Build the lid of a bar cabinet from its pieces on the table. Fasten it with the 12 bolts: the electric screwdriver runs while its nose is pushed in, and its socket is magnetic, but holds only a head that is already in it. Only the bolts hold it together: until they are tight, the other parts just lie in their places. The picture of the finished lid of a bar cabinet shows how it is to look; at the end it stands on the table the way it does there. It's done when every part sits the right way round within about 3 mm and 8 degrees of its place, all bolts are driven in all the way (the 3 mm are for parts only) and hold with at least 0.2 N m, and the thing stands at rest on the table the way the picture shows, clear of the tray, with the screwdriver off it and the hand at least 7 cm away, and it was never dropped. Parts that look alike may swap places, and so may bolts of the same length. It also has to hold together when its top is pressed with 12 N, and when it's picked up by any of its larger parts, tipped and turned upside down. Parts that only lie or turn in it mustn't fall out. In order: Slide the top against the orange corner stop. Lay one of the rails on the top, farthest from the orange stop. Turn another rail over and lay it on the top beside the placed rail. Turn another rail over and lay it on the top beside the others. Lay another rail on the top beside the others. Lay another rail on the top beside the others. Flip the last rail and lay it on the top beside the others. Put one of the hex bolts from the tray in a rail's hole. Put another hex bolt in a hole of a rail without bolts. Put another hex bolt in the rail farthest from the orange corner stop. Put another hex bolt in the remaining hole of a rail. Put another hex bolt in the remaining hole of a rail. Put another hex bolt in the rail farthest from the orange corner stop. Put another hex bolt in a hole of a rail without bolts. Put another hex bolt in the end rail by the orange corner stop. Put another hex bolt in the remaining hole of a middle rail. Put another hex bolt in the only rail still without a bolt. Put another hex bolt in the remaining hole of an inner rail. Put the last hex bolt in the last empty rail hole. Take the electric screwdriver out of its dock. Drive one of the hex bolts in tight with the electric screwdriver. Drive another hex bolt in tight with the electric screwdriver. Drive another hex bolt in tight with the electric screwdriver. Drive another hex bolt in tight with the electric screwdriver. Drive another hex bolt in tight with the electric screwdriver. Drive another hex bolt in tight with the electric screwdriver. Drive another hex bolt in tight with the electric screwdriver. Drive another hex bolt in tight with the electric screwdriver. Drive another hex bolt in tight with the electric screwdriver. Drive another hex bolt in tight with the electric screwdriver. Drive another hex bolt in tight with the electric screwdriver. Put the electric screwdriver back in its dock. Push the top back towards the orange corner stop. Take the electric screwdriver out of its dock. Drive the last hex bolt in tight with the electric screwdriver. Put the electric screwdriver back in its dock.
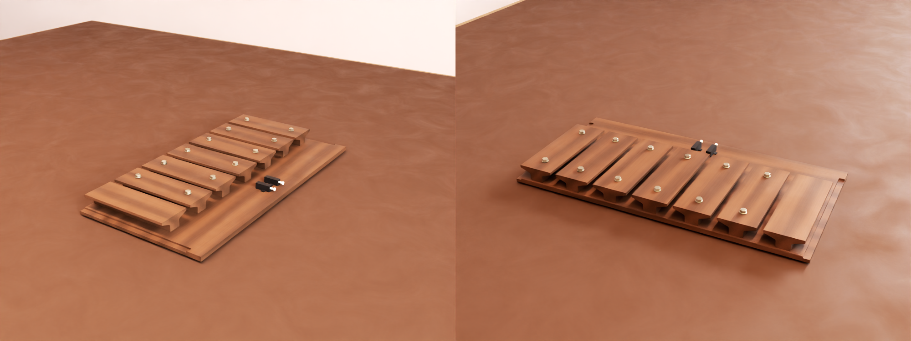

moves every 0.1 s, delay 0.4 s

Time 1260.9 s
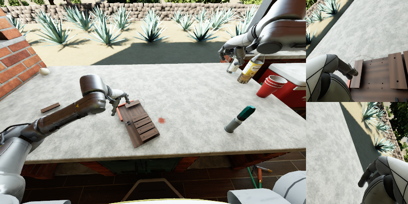C546 R594556376538591519455500589030t514519622i516583624m507547580r489544571e638505272 L451612349492600495459492409104t509510633i526389635m507387635r489457571e373594290

L470495503501481502500
L470494502501481501500
L470494503501482501500
L470494504501482501500e493492496
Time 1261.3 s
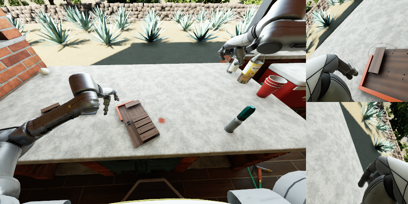C546 R594556376538591520455500589030t514519622i516583624m507547580r489544571e638505272 L437610351493600494486493401104t509510633i526389635m507387635r489457571e368592285

L470495504501482501500e488483496
L470496504501482501500e487478495
L471497504501482501500e488477496
L471497503501482501500e489478496
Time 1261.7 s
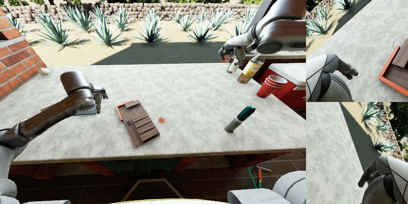C546 R594556376538591520455500589030t514519622i516583624m507547580r489544571e638505272 L424608353494600493514494401104t509510633i526389635m507387635r489457571e365590281

L471498503501482501500e489476496
L470498503501481501500e489472496
L470499503502481501500e492477497
L470499503502482501500e494480497
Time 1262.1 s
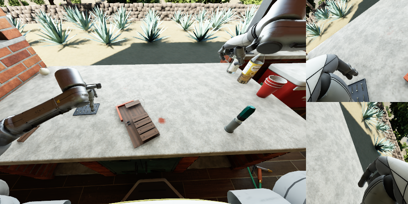C546 R594556376538591519455500589030t514519622i516583624m507547580r489544571e638505272 L411606355495600493541496409104t509510633i526389635m507387635r489457571e359582279

L470500503501482501500e496485498
L470500503501482501500e497488500
L470501503501482501500e497487501
L470500504501482500500
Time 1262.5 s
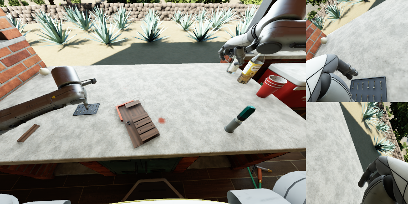C546 R594556376538591519455500589030t514519622i516583624m507547580r489544571e638505272 L398606357496600494565498424104t509510633i526389635m507387635r489457571e355571277

L470500504501482500500e500489503
L471502503501481501500e500488504
Re499498502 L471502502501481501500
L470503502501482501500e501492504
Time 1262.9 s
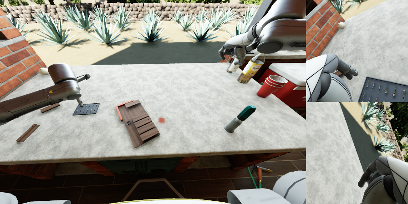C546 R594555376538591520454500589030t514519622i516583624m507547580r489544571e638505272 L384606359497600494583499445104t509510633i526389635m507387635r489457571e353564276

L469504502502482501500
L469504503502482501500e503499506
L470505503501482501500
L469505503501482502500e504496509
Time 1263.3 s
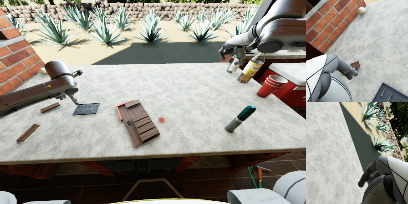C546 R594556376538591520455500589030t514519622i516583624m507547580r489544571e638505272 L373607360499600494594499467104t509510633i526389635m507387635r489457571e353560276

L469505502501482502500
L470503503501482501500e506500511
L471504503501482501500
L471506503502482501500
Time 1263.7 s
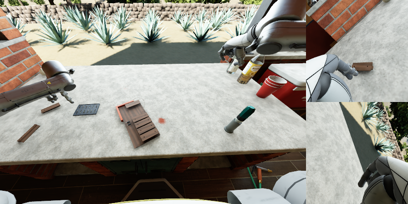C546 R594556376538591519455500589030t514519622i516583624m507547580r489544571e639505272 L357611362499600495600500498104t509510633i526389635m507387635r489457571e353559278

L471508503502482501500
L471507504501482501500
L471506503501482501500
L471506503501482502500
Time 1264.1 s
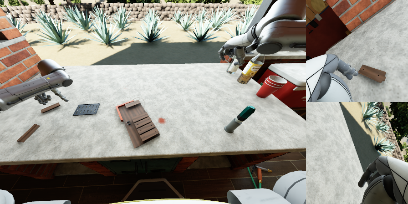C546 R594556376538591520455500589030t514519622i516583624m507547580r489544571e638505272 L344613364500600496597501526104t509510633i526389635m507387635r489457571e355558282

L472508503501482502500
L476511503502485502500
L483516501501490502500
L491518500501494501500
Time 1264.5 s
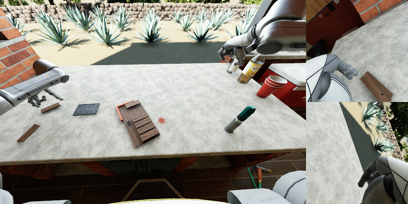C546 R594556376538591520455500589030t514519622i516583624m507547580r489544571e639505272 L330617366500600498586501552104t509510633i526389635m507387635r489457571e360561289

L497515499
L500509499
L501504499500500501500
hold
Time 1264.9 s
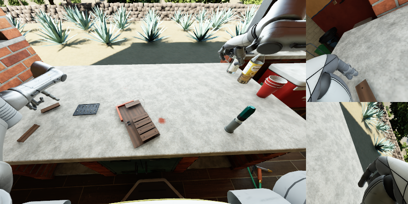C546 R594556376538591520455500589030t514519622i516583624m507547580r489544571e639505272 L321623367500600499574501568104t509510633i526389635m507387635r489457571e368565298

hold
hold
L501498498
hold
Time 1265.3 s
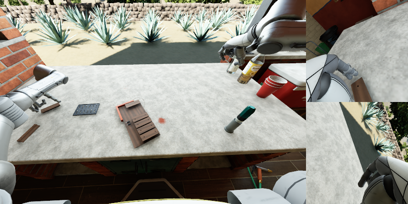C546 R594556376538591520455500589030t514519622i516583624m507547580r489544571e639505272 L320627367499600499573501569104t509510633i526389635m507387635r489457571e370567300

hold
hold
hold
hold
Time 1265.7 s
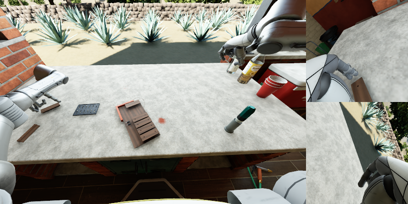C546 R594556376538591519455500589030t514519622i516583624m507547580r489544571e639505272 L320626367499600499573502569104t509510633i526389635m507387635r489457571e370568300

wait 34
L500501498
L500504498
L500509498
L501511499
L501508499
L501504498
L501502498
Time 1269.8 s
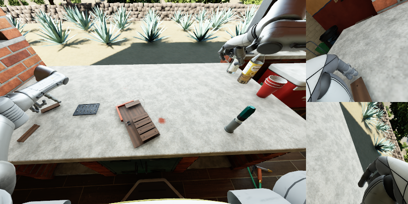C546 R594556376538591520455500589030t514519622i516583624m507547580r489544571e639505272 L320628367499600499573502569104t509510633i526389635m507387635r489457571e370568300

L501501498
L500501498
Li500498499
L501500499
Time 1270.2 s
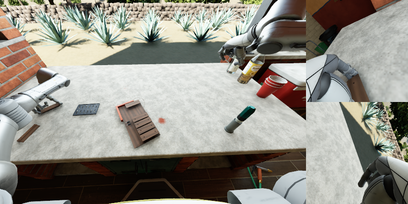C546 R594556376538591519455500589030t514519622i516583624m507547580r489544571e639505272 L320631366499600499573502569104t509510633i526389635m507387635r489457571e371570300

Lm500502500
Li500499499m500506500
Lt500494502i500501501m500503501r500500499
Lt500488503i500504501m500504501r500500497
Lt500484504i500506502m499505501
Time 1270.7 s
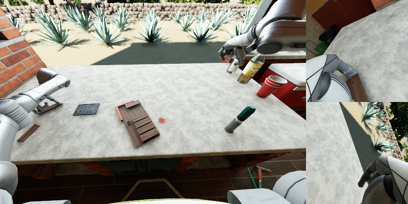C546 R594556376538591520455500589030t514519622i516583624m507547580r489544571e639505272 L320632366499600499573502569104t509511633i526389635m507388635r489457571e371571300

Lt500486503i500506502m499507501r500500497
Lt499486503i499508502m500508500r500500497
L500498498t499486503r500500497
L500496499t499486503r500500497
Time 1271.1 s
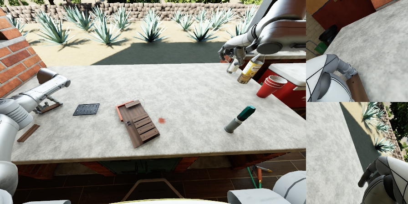C546 R594556376538591519455500589030t514519622i516583624m507547580r489544571e638505272 L320632367499600499573502569102t509509633i526389635m507391636r489457569e371571300

L500492499t499486503r500499497
L501489498t499486503i500506502r500499497e498492501
L500487498t499486503r500499497
L500487498t499486503r500499498
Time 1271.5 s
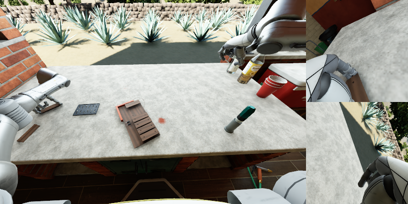C546 R594556376538591519455500589030t514519622i516583624m507547580r489544571e639505272 L320632367499600499573501569101t509508634i525390636m507392635r489457566e371570300

L500491498t499486503
L501496499t499486503i499507502r500498499
Lt499486503
Lt499486503
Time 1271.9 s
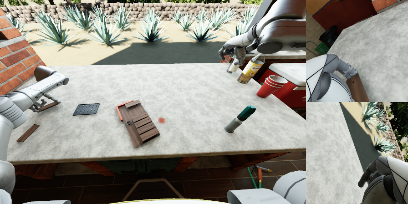C546 R594556376538591520455500589030t514519622i516583624m507547580r489544571e639505272 L320627367499600499573502569101t509508634i526390636m507392635r489455562e370567300

Lt499486503
Lt499486503
Lt499486503
Lt499486503
Lt499486503
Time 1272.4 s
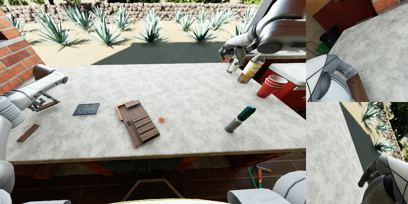C546 R594556376538591519455500589030t514519622i516583624m507547580r489544571e639505272 L320626367499600499573502569101t509508634i526390636m507392635r489453560e369566299

Lt499486503
Lt499486503
Lt498486503
Lt498486503
Lt498486503
Lt498486503
Lt498486503
Lt498486503
Lt498486503
Lt498486503
Lt498486503
Lt498486503
Lt498486503
Lt498486503
Lt498486503
Lt498486503
Lt498486503
Lt498486503
Lt498486503
Lt498486503
Lt498486503
Lt498486503
Lt498486503
Lt497486503
Lt497486503
Lt497486503
Lt497486503
Lt497486503m500506501
Lt497486503
Lt497486503
Lt497486503
Lt497486502
Lt497486502
Lt497486502
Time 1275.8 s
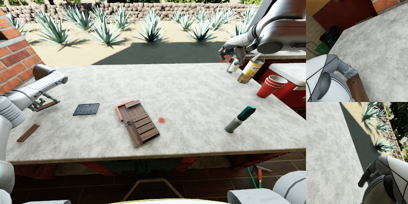C546 R594556376538591519455500589030t514519622i516583624m507547580r489544571e639505272 L320626367499600499573502569101t509508633i526390636m507392636r489453560e369566299

Lt497487502
Lt497487502
Lt497487502
Lt497487502
Lt497487502
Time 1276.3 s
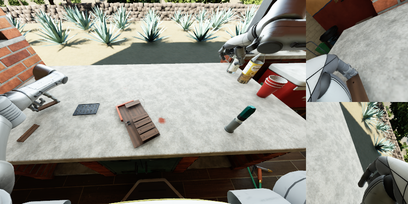C546 R594556376538591519455500589030t514519622i516583624m507547580r489544571e639505272 L320626367499600499573502569100t509508634i526390636m508392636r489453560e369566299

Lt497487502
Lt497487502
Lt496487502
Lt496487502
Lt496487502
Lt496487502
Lt496487502
Lt496487502
Lt496487502
Lt496487502
Lt496487502
Lt496487502
Lt496487502
Lt496487502
Lt496487502
Lt496487502
Lt496487502
Lt496487502
Lt496487502
Lt496487502
Lt496487502m501506500
Lt496487502
Lt495487502
Lt495487502m500506500
Lt496486502
Lt496486502
Lt496486502
Lt496486502
Lt496487502
Lt496487502
Lt496487502
Lt496486502
Lt496486502
Lt496487502
Lt496487502
Lt496487502
Lt496487502
Lt496487502
Lt496487502
Lt496487502
Lt496487502
Lt496487502
Lt496487502
Lt496487502
Lt496487502
Lt496487502
Lt496487502
Lt496487502
Lt496487502
Lt496487502
Lt496487502m499506500
Lt496487502
Lt496487502
Lt496486502
Lt496486502
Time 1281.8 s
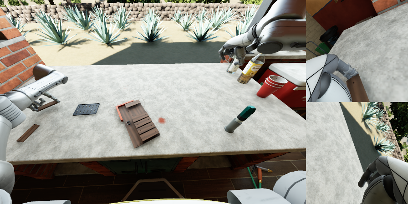C546 R594556376538591519455500589030t514519622i516583624m507547580r489544571e639505272 L320626367499600499573502569100t509508633i526391636m508392636r489453560e369566299

Lt496487502
Lt495487502
Lt495487502i500507501
Lt495486502
Lt495486502i500506501
Lt495486502
Lt495486502
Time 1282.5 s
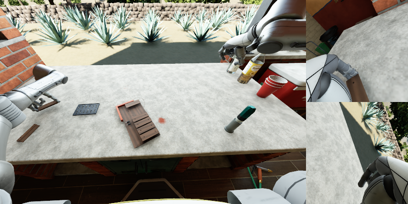C546 R594556376538591519455500589030t514519622i516583624m507547580r489544571e639505272 L320626367499600499573502569100t509508633i526391636m507393636r489453560e369566299

Lt495486502m500506501
L501495498t495487502
L501490498t495487502
L504485497501502498500t495487502
L508480496502505496500t495487502
